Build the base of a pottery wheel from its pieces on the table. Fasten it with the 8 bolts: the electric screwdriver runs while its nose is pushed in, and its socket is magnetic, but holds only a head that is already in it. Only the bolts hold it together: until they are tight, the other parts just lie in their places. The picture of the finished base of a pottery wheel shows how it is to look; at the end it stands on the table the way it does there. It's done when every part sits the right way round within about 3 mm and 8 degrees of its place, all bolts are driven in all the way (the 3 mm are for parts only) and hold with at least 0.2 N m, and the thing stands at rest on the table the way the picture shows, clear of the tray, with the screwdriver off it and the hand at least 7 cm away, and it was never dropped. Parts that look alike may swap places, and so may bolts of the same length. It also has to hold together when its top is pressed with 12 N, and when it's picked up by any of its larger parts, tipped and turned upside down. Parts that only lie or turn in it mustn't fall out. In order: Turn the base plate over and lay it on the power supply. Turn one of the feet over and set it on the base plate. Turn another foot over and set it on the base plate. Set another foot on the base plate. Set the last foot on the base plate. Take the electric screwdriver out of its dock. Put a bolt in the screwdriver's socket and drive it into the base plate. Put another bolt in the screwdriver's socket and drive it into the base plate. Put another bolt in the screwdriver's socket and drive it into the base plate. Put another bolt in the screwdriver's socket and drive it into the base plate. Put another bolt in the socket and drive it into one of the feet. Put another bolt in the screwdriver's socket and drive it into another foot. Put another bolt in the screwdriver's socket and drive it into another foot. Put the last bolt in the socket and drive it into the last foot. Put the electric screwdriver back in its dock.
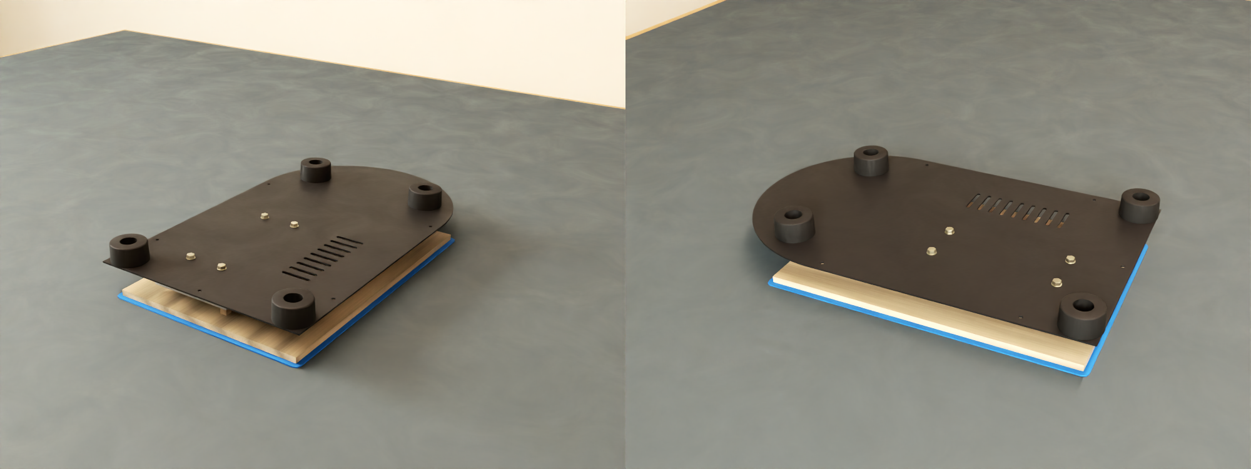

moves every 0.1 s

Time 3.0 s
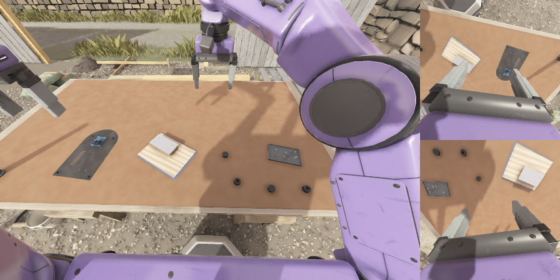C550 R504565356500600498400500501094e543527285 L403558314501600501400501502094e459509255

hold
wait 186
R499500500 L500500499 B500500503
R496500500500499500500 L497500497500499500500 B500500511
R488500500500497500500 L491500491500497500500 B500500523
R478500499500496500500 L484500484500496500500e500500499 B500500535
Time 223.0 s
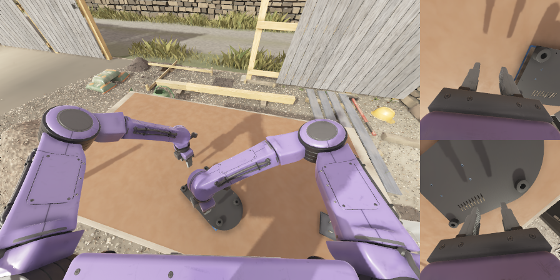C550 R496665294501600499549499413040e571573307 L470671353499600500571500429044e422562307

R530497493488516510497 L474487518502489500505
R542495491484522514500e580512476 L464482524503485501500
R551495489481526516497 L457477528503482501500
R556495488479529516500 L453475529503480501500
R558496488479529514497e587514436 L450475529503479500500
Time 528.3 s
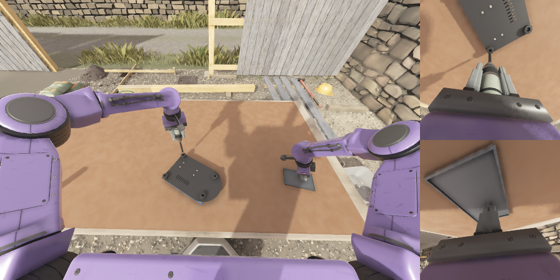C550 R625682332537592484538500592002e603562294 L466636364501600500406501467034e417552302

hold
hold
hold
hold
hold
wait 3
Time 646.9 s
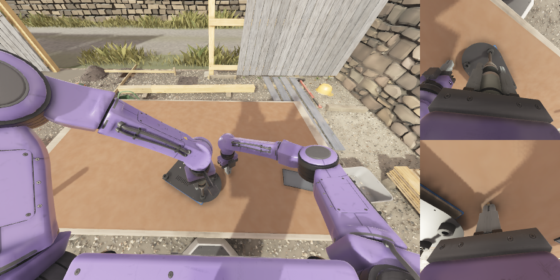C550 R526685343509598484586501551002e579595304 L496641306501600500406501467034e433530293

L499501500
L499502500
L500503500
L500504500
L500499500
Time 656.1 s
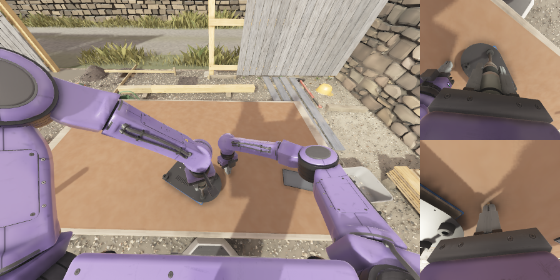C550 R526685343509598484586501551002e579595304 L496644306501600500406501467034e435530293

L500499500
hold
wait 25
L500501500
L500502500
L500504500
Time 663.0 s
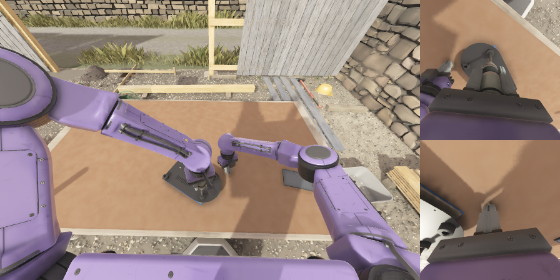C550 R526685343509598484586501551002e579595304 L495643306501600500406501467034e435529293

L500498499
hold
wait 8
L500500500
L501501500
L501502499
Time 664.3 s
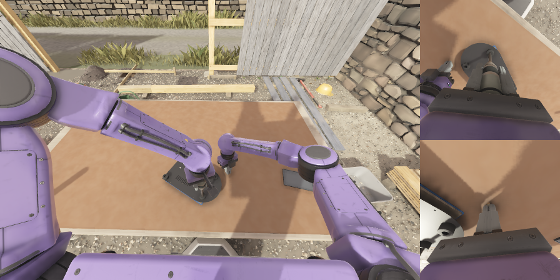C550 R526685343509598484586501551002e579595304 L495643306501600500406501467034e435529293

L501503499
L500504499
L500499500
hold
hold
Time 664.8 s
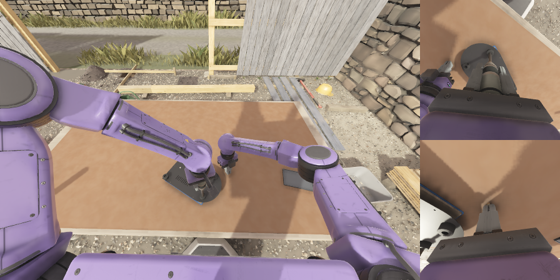C550 R526685343509598484586501551002e579595304 L496644306501600500406501467034e435529293

hold
hold
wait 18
L500497500
hold
hold
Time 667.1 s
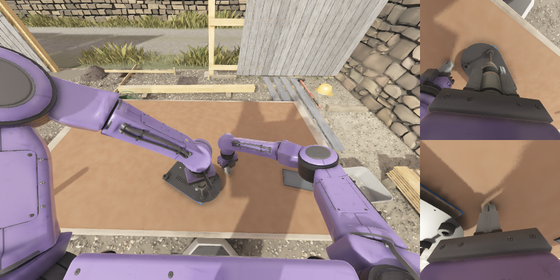C550 R526685343509598484586501551002e579595304 L496643306501600500406501467034e435529292

hold
L499499500
L499500500
L499501500
L500503500
L500504500
L500499500
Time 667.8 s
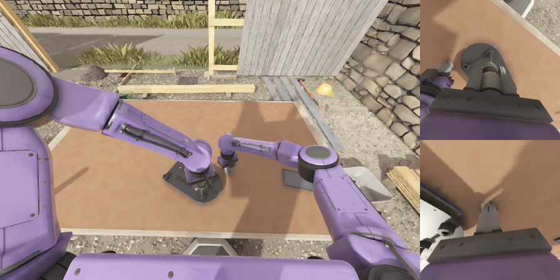C550 R526685343509598484586501551002e579595304 L495644306501600500406501467034e435529293

hold
hold
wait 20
L500498499
L500497500
hold
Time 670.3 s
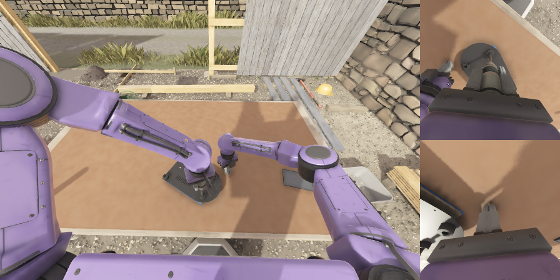C550 R526685343509598484586501551002e579595304 L495643306501600500406501467034e435529292

L500498500
L500499499
L500500499
L500501499
L500503499
L500504499
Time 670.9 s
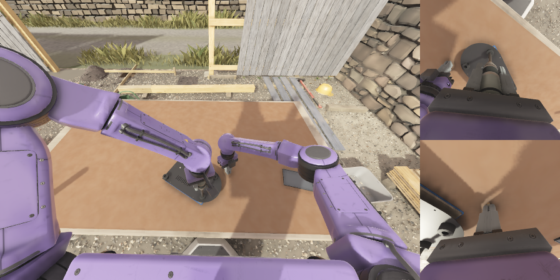C550 R526685343509598484586501551002e579595304 L495644306501600500406501467034e435529292

L500499500
hold
hold
hold
hold
hold
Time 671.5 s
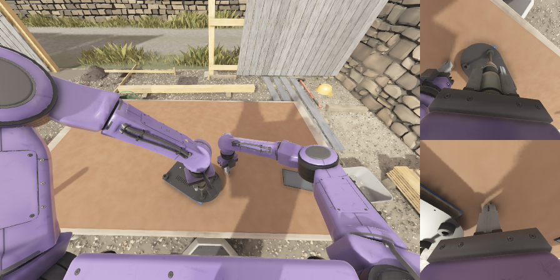C550 R526685343509598484586501551002e579595304 L495644306501600500406501467034e435529292

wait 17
L500498500
L500497500
L501497500
hold
hold
L500500500
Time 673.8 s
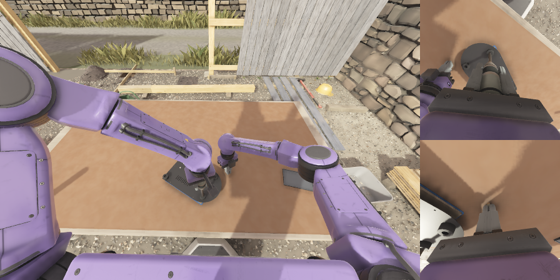C550 R526685343509598484586501551002e579595304 L496643306501600500406501467034e435529292

L500501500
L500503500
L500504500
L500499500
hold
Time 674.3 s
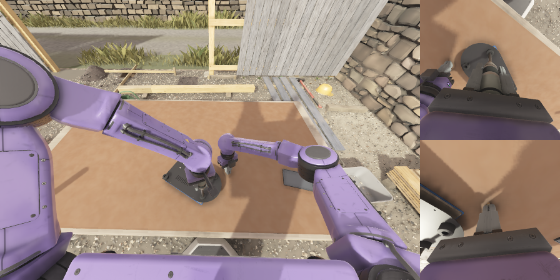C550 R526685343509598484586501551002e579595304 L495644306501600500406501467034e436529293

hold
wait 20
L500498500
L500497499
hold
hold
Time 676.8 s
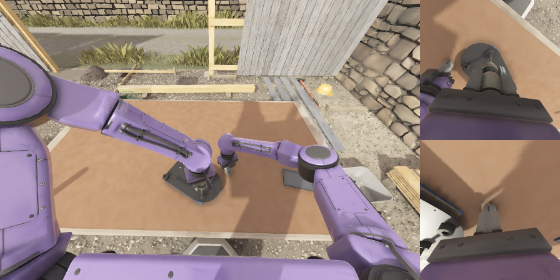C550 R526685343509598484586501551002e579595304 L495643306501600500406501467034e436529292

L500499499
hold
L500501500
L500503500
L500505500
L500505499
L500499500
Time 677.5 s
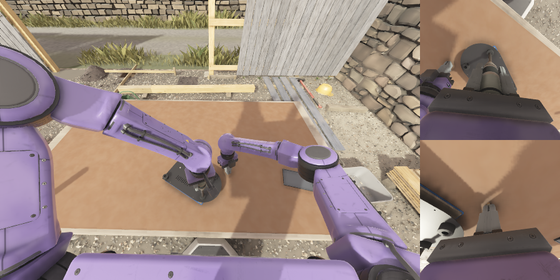C550 R526685343509598484586501551002e579595304 L496644306501600500406501467034e436529292

hold
hold
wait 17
L500500500
L500502499
L500504499
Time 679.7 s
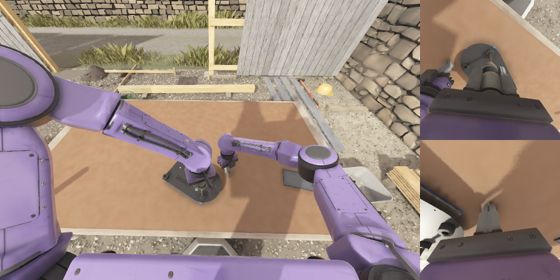C550 R526685343509598484586501551002e579595304 L496644306501600500406501467034e436529292

L500505500
hold
hold
hold
L500503499
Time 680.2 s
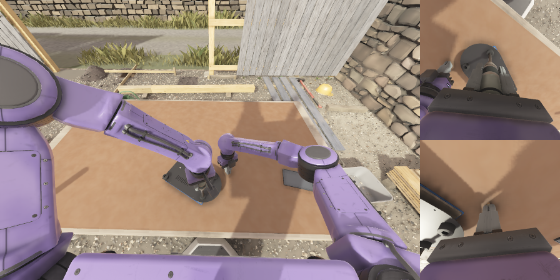C550 R526685343509598484586501551002e579595304 L496644306501600500406501467034e437529293

hold
hold
hold
hold
hold
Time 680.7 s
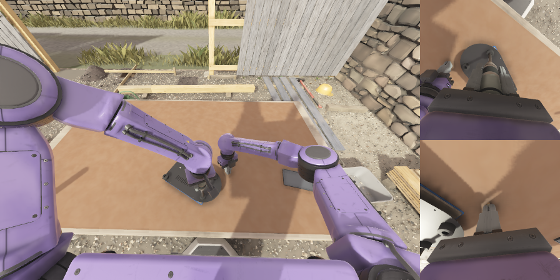C550 R526685343509598484586501551002e579595304 L496645306501600500406501467034e437529292

hold
L499501500
L499499500
L499498500
hold
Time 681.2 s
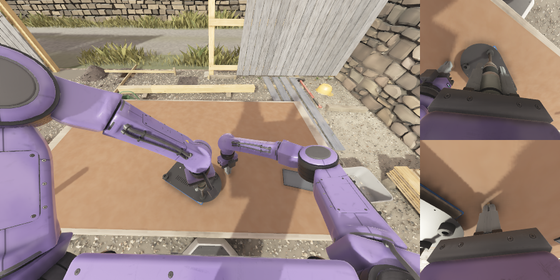C550 R526685343509598484586501551002e579595304 L495644306501600500406501467034e436529292

L500499500
hold
hold
hold
hold
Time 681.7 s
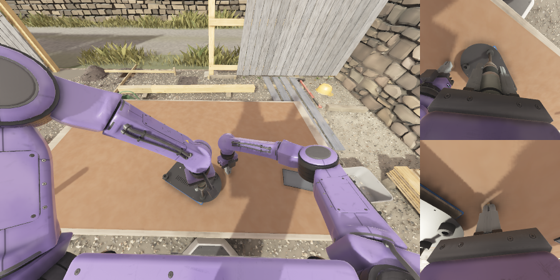C550 R526685343509598484586501551002e579595304 L495644306501600500406501467034e437529292

hold
hold
hold
hold
hold
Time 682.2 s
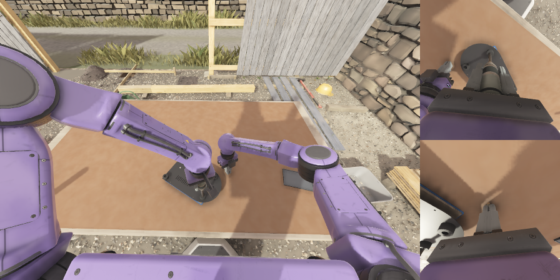C550 R526685343509598484586501551002e579595304 L495644306501600500406501467034e437529292

hold
hold
hold
hold
hold
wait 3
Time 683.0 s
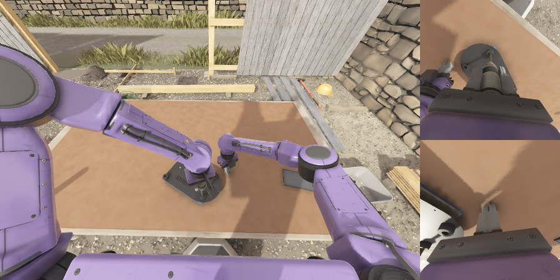C550 R526685343509598484586501551002e579595304 L495644306501600500406501467034e437529292

hold
hold
hold
hold
hold
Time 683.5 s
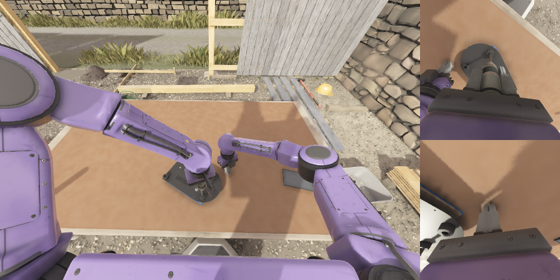C550 R526685343509598484586501551002e579595304 L495644306501600500406501467034e437529292

hold
hold
L500500500
L500502500
L500503500
L500504499
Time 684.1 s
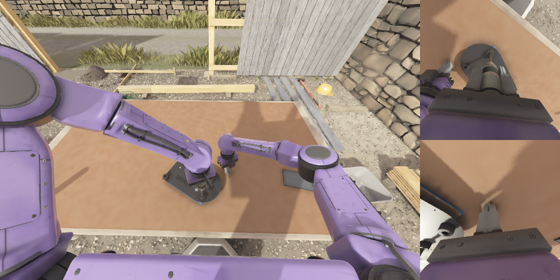C550 R526685343509598484586501551002e579595304 L496644306501600500406501467034e437529292

L500505500
hold
L499504500
hold
hold
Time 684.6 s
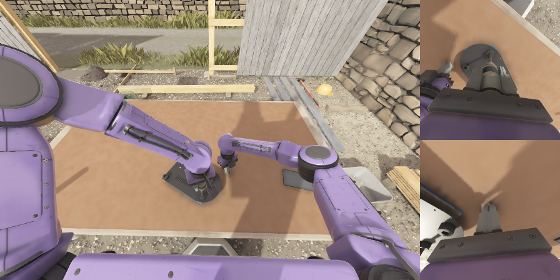C550 R526685343509598484586501551002e579595304 L495645306501600500406501467034e437529293

hold
L500504500
hold
hold
hold
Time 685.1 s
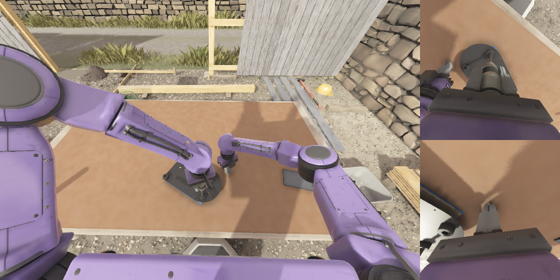C550 R526685343509598484586501551002e579595304 L496645306501600500406501467034e437529293

hold
hold
hold
hold
hold
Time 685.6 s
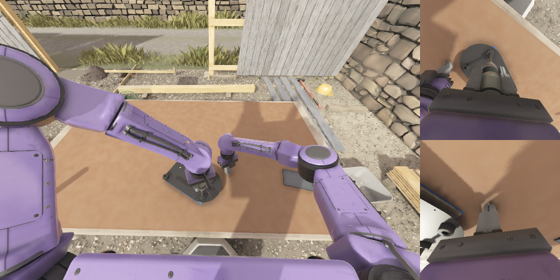C550 R526685343509598484586501551002e579595304 L496645306501600500406501467034e437529293

hold
L500503499
L500504500
hold
hold
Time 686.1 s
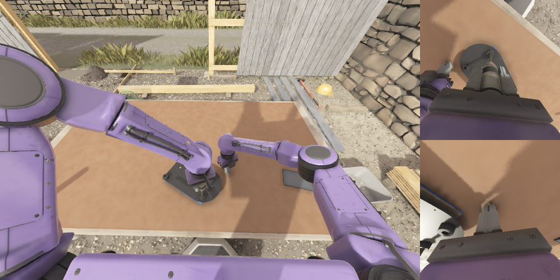C550 R526685343509598484586501551002e579595304 L496646306501600500406501467034e438529293

L499503500
hold
hold
hold
hold
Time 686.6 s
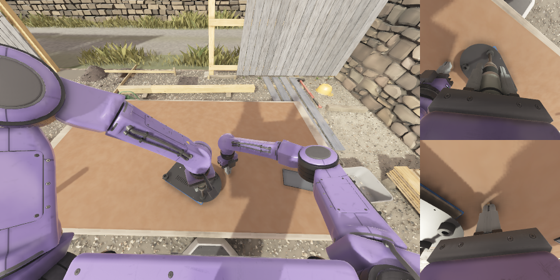C550 R526685343509598484586501551002e579595304 L495646306501600500406501467034e437529293

hold
hold
hold
hold
hold
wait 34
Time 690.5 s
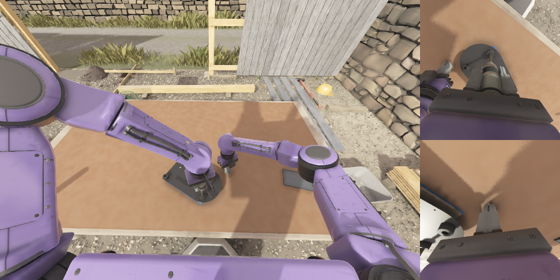C550 R526685343509598484586501551002e579595304 L495646306501600500406501467034e437529293

hold
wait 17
R500498500
R500493500500501500500
R500489500499507499500
R500489500498520498500
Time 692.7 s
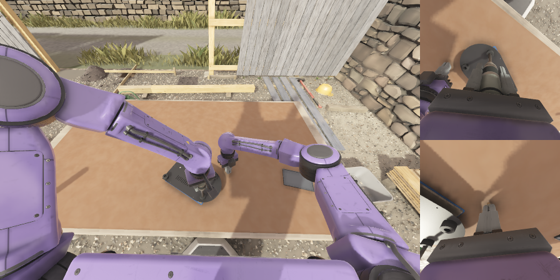C550 R526683343509598483588500548002e580594304 L495646306501600500406501467034e437529293

R500491499496534497500 L500502500
R499492499494546496500e500495501 L500498500
R499493499492553495500 L500493500
R499493499491556493500 L500486500
R499493498490557492500e502496500 L501477501500500499500e485493493
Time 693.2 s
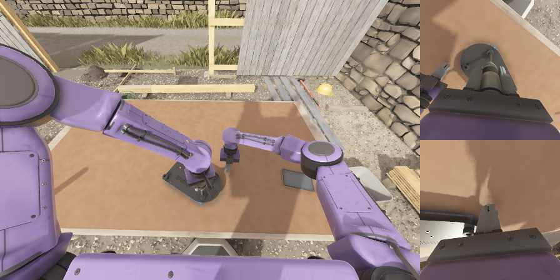C550 R526680342499596471598495481002e580591304 L495643306501600500406501467034e437528292

R499492498490556491500 L504464506502499495500
R500494497488556490500 L509458514503499490500
R500494498487556489500 L516461529505498484500e465500492
R500495499485555488500 L523470543506497481500
R500495500483555488500e504499499 L527485554507496480500
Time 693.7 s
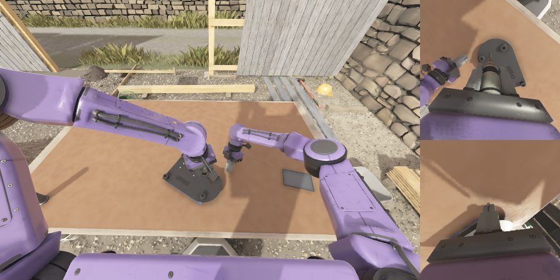C550 R526677341485590460553473419002e581589305 L501628316519598506408520465034e425527289

R500495500482554487500 L530497557508495481500e493523518
R500495499480553487500 L532506553508495483500
R501495499479552486500 L531510543508495485500
R501495499478552486500 L524512528506497490500
R501495500477551485500 L516511515504498494500
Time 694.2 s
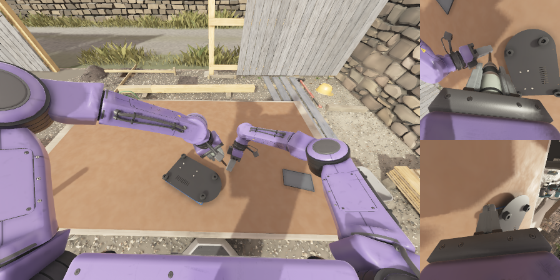C550 R526675340468582453478445420002e583588304 L513631334538591517417542463034e426535295

R500495501475550485500e506501498 L508508506
R500496501473549485500
R500496501471549486500
R500496501470548486500 L500499499
R501495501469547486500
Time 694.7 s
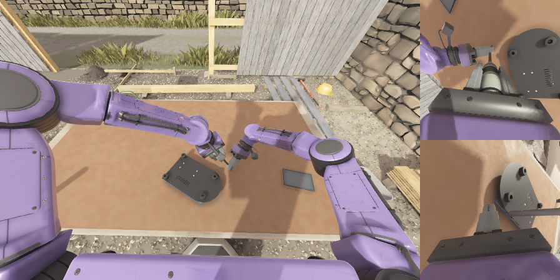C550 R526672341449571451427435481002e585587304 L514632335539590518418543463034e428536296

R501495501467546486500
R501494501466545486500
R501495501464544487500
R501494502463543487500
R501495502463542488500e511501495
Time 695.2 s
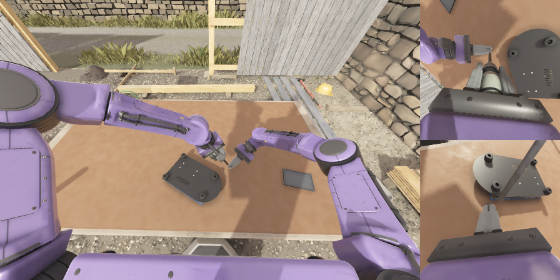C550 R526670342432559457429461559002e588586303 L514632335539590518418543463034e428536296

R502495502464538490500 Le500500502
R502496501468533492500
R502497501475525494500
R500497501483517496500
hold
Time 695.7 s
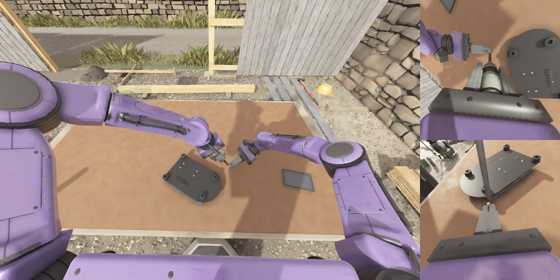C550 R526669343422551465457497590002e592587301 L514633335539590518418543463034e428537297

hold
hold
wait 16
L501500500
L502501500
L503503500
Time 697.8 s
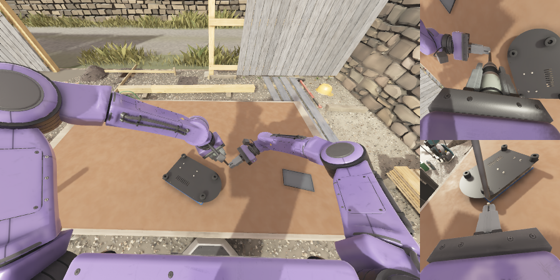C550 R526669343421551465459498591002e593587301 L514633335539590518418543463034e428537297

L504503500
L504504500
L503504500
R500499500 L502504500
L501503500
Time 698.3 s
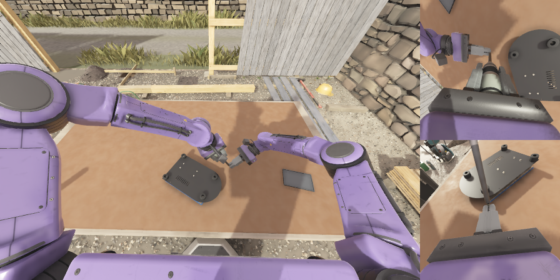C550 R526669343421551465459498591002e593587301 L516635336539590518418543463034e430537298

L501503501
L501503501
L500499499
L499498499
hold
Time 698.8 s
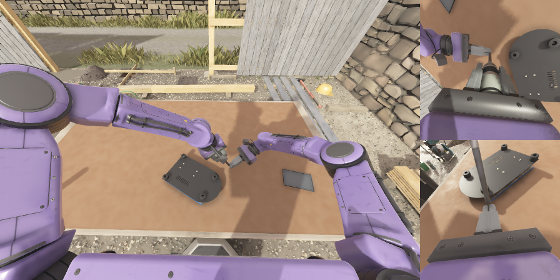C550 R526669343421551465459498591002e593587301 L516635336540590518418544463034e431537298

hold
hold
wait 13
L500500500
L501501500
L502501500
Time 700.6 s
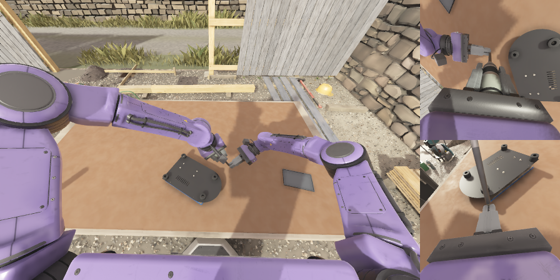C550 R526669343421551465459498591002e593587301 L516636336539590518418543463034e431538298

L502501500
L502500500
L502500501
L503499501
L503499501500500500500
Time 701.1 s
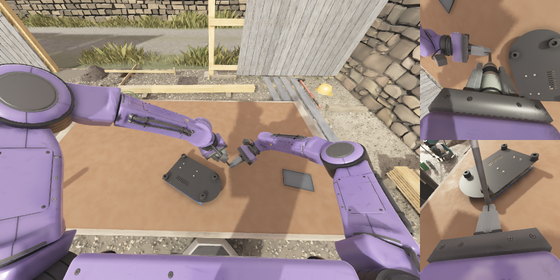C550 R527669343422551465459498591002e593587301 L517635336539591518417542463034e431538298

L505498502499500503500
L508497504497500506500
L512496506495500510500
L514496507495500513500
L515496506495500513500
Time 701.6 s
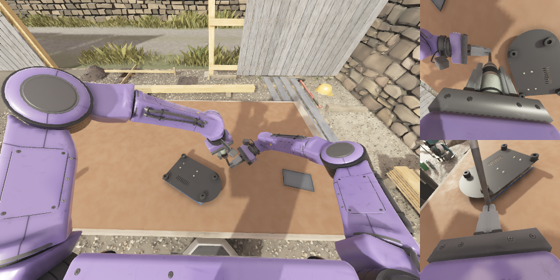C550 R526669343421551465459498591002e593587301 L521634338526596511413528461034e438539300

L514497505496501513500
L510499502499512510500
L506500501504528507500e505514507
L502501500507546505500
L500500500509558504500
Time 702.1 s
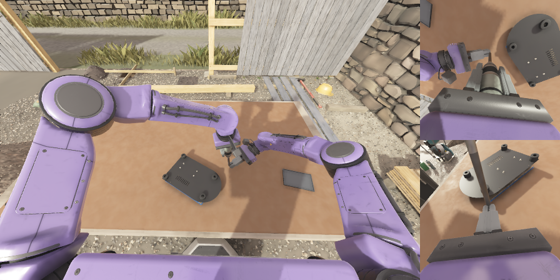C550 R526669343421551465459498591000e592587301 L523634338516598508402517493034e445544302

L500500500509562504500e484522511
L500499500510561504500
L501499500508550503500
L500499500505536502500
R500500499 L500500500503521501500
